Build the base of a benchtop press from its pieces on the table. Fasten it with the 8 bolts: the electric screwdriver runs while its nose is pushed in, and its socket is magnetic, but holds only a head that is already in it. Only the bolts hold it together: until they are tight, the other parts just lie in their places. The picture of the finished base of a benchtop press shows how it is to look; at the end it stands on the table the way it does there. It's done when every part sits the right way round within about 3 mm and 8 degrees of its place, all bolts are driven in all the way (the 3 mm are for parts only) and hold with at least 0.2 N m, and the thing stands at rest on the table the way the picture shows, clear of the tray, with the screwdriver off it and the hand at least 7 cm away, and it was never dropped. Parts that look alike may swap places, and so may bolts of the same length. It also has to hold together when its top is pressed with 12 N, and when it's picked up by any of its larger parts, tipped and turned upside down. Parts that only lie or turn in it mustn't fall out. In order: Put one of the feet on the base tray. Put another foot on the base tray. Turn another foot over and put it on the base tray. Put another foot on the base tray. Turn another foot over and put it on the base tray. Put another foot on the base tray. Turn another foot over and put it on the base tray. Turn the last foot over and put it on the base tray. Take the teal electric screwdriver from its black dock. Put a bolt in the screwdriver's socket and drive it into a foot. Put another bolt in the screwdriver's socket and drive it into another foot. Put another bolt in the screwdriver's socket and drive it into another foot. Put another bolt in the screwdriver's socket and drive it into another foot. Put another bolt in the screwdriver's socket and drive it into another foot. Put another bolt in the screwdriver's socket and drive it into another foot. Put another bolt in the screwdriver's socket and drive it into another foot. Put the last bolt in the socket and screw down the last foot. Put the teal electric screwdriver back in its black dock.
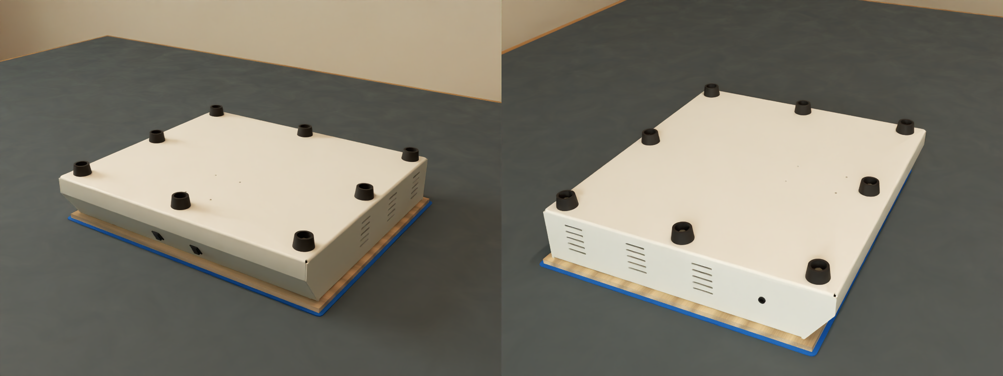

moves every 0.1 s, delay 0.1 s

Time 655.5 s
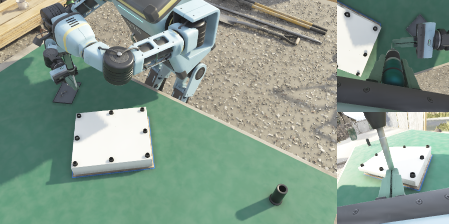C549 R401729480565516425424500435001e375712597 L401694480499600500464499593031e461656432

hold
hold
hold
hold
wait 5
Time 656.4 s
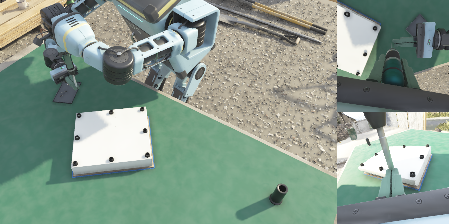C549 R401729480565516425424500435001e375712597 L401694480499600500464500593031e460656433

hold
hold
hold
hold
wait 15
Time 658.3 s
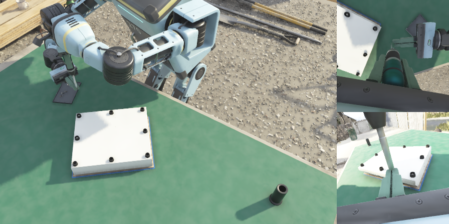C549 R401729480565516425424500435001e375712597 L401694480499600500464500593031e460656433

hold
hold
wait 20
R500500500500500500514
hold
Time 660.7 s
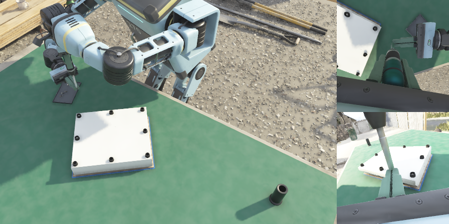C549 R401729480565516425424500435007e375712597 L401694480499600500464499593031e460656433

hold
hold
hold
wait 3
R498500503 L500497497
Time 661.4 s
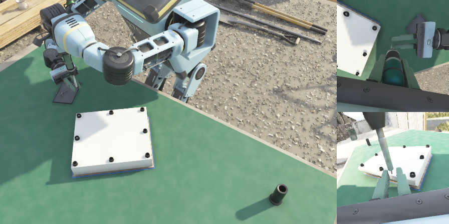C549 R401729480565516425424500435016e375712597 L401694481499600501464499593031e460656432

R494501509 L501491491e505490495
R489504517502500502500 L502490481500499500500
R487510524506499506500 L504496466500497500500e517494483
R486515527512499512505 L506503455500495500500
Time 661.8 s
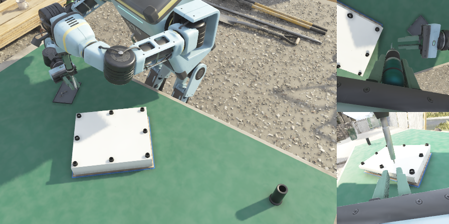C549 R398730485564519426424500435016e374709603 L402692475499600501463499593031e465653428

R487521529519498518500 L507507449500494500500
R486523530523498522500 L507509447500493500500
R486524531525498524500 L507509447500493500500
R486524531525498524500 L507510447500493500500e524504484
